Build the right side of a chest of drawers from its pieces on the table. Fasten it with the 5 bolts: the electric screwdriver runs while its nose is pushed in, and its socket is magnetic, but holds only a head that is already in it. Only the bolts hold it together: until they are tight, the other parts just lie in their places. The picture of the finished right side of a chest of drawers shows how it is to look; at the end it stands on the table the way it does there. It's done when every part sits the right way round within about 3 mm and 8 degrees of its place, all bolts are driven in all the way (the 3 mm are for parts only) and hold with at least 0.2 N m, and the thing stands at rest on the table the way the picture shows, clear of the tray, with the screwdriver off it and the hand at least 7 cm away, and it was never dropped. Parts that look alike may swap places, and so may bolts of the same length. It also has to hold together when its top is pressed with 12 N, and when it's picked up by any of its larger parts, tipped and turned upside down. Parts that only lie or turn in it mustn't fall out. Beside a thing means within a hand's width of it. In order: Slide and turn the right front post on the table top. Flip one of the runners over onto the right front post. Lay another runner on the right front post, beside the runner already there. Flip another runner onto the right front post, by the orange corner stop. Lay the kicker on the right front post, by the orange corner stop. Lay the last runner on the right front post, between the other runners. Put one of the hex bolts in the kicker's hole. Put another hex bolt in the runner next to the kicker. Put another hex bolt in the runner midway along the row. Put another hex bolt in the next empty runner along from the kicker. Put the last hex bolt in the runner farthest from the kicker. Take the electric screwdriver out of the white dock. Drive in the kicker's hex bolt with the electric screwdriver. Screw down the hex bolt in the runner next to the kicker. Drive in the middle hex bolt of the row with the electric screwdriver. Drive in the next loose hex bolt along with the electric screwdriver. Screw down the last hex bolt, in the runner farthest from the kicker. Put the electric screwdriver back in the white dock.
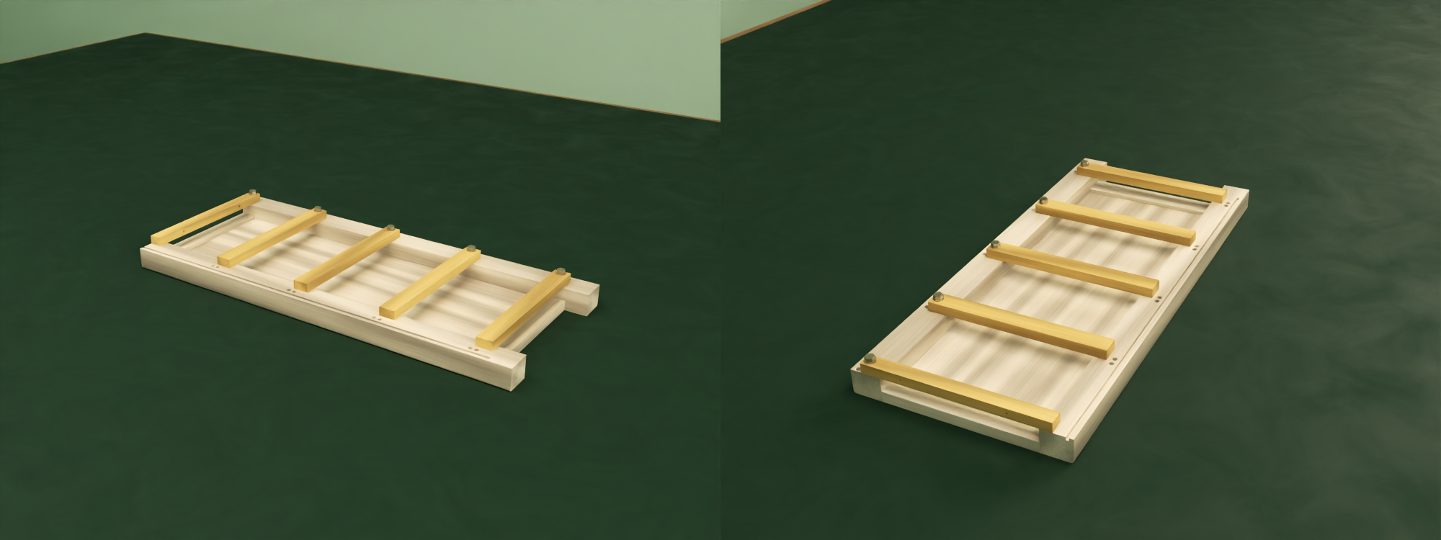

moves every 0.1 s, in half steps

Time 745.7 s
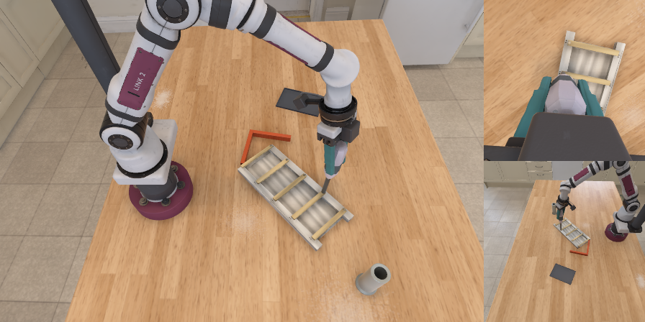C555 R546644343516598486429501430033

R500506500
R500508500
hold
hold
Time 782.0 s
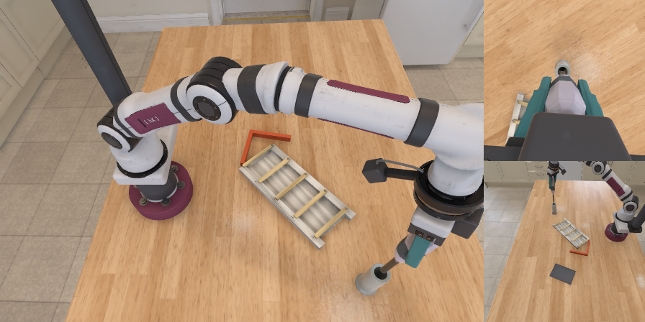C555 R562619286517598487437501423033

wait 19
R500500500
R502518500
R502538500
R500554498
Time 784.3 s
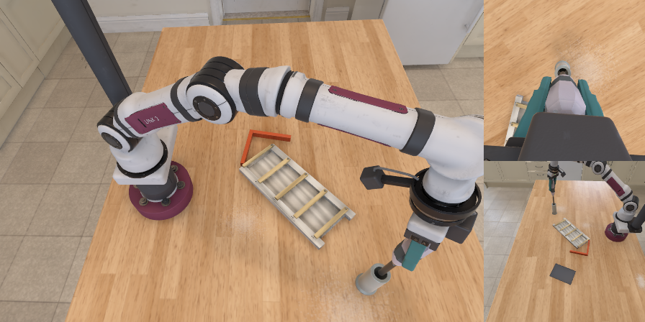C555 R563625286517598487437501423033

R498562500
R496568500
R498568500
R500564498
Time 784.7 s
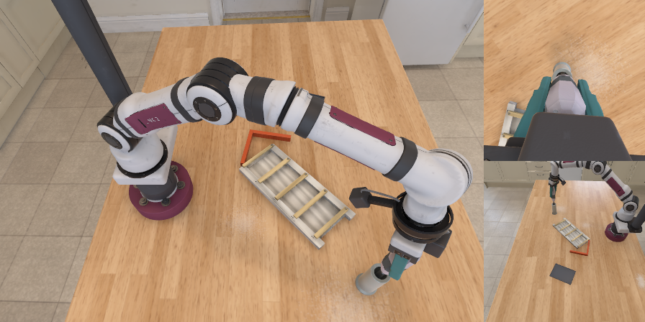C555 R562637286517598487437501423033

R502558500
R500544500
R500526502
R500510502
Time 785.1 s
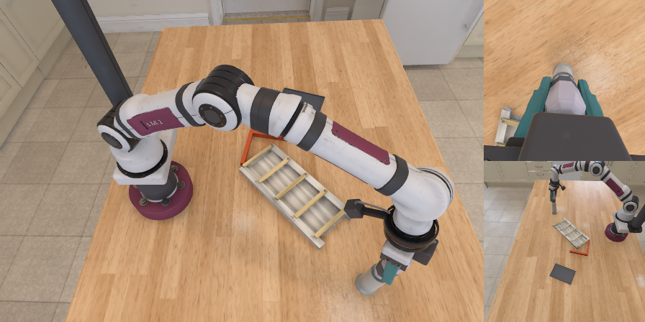C555 R562648286517598488437501423033

hold
R500500500
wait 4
R500500500500500500523
hold
hold
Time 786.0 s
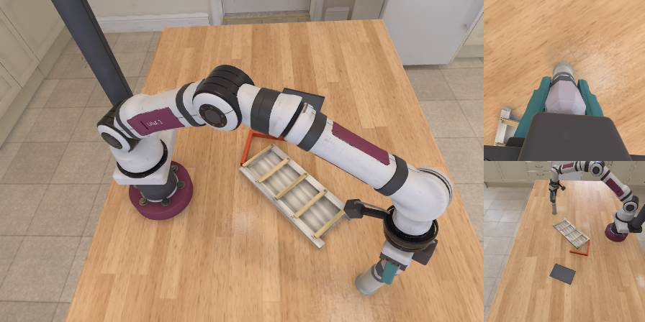C555 R562648286516598487437501423033

hold
hold
hold
hold
R500484500
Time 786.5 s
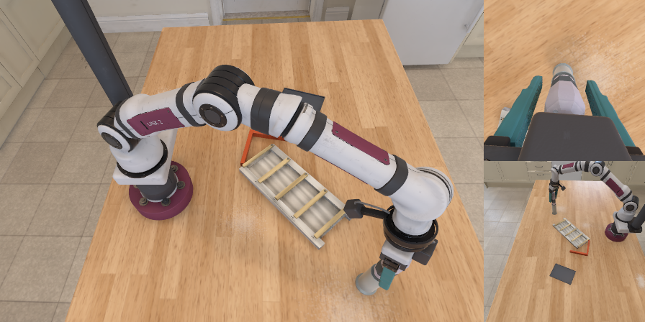C555 R562648286516598487437501423056

R498462502
R500436502
R502418500
R504414500
